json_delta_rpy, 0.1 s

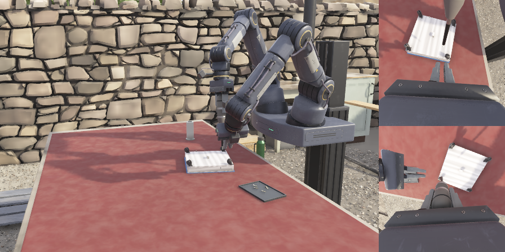R 442 121 251, 4 16 -99, 20 -97 -15, 36. L 459 226 132, -10 -63 -77, -99 10 5, 9. Base. Camera 980 1454 531, -28 -93 -24, -96 29 -2

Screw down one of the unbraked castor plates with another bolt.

{"right": {"position": {"x": -8.2, "y": 13.2, "z": -2.6}, "rotation": {"roll": -2.4, "pitch": 0.1, "yaw": 2.4}, "grip": 0.00}, "left": {"position": {"x": -9.0, "y": 16.2, "z": -1.3}, "rotation": {"roll": 3.9, "pitch": -0.1, "yaw": 1.0}}}
